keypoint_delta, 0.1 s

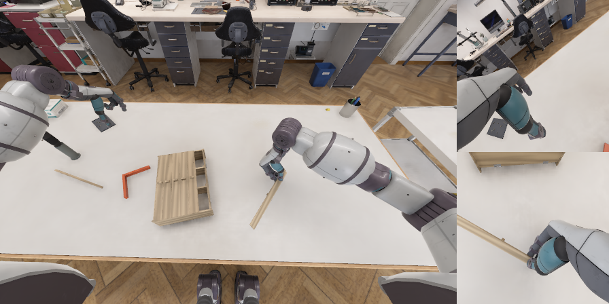R 227 636 318, 49 78 -38, -63 62 46, 0, tips 22 47 153, 31 66 155, 6 67 154. L -519 469 554, 4 100 -2, -22 -1 -97, 60, tips 21 -2 154, 22 -109 155, 8 -55 93. Base. Camera 714, 0 81 59, 100 0 0

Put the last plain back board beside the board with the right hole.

R481473526482514500473515505t502516494i499487495m500495498 L529502507526493493518500474t500493500i500511490m500500500 B500500500
